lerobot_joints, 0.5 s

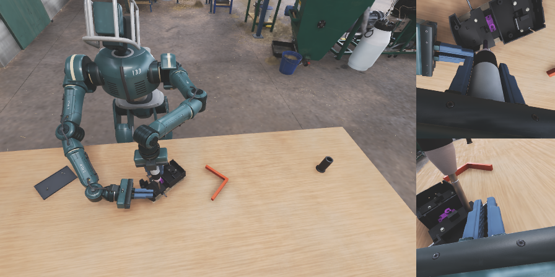R joints 68 5 -80 34 -24 56 -99, 612 95 66, 5 98 -20, 100 -5 0, 7. L joints 97 20 -85 63 -87 100 -138, 575 131 178, 0 0 -100, 1 100 0, 37. Torso joints 281. Base. Camera 1007 230 863, -64 15 -75, 16 99 6
{"right_j1.pos": 68.4, "right_j2.pos": 4.7, "right_j3.pos": -80.4, "right_j4.pos": 33.8, "right_j5.pos": -23.8, "right_j6.pos": 56.4, "right_j7.pos": -98.8, "right_grip.pos": 7, "left_j1.pos": 97.1, "left_j2.pos": 20.3, "left_j3.pos": -85.1, "left_j4.pos": 62.8, "left_j5.pos": -87.4, "left_j6.pos": 99.6, "left_j7.pos": -137.6, "left_grip.pos": 33, "t1.pos": 281.3, "forward.pos": 0.0, "left.pos": 0.0, "turn_left.pos": 0.0}

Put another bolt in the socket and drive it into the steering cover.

{"right_j1.pos": 68.4, "right_j2.pos": 4.7, "right_j3.pos": -80.4, "right_j4.pos": 33.8, "right_j5.pos": -23.8, "right_j6.pos": 56.3, "right_j7.pos": -98.8, "right_grip.pos": 8, "left_j1.pos": 97.7, "left_j2.pos": 20.1, "left_j3.pos": -84.8, "left_j4.pos": 62.3, "left_j5.pos": -87.1, "left_j6.pos": 100.2, "left_j7.pos": -137.9, "left_grip.pos": 0, "t1.pos": 281.5, "forward.pos": 0.0, "left.pos": 0.0, "turn_left.pos": 0.0}
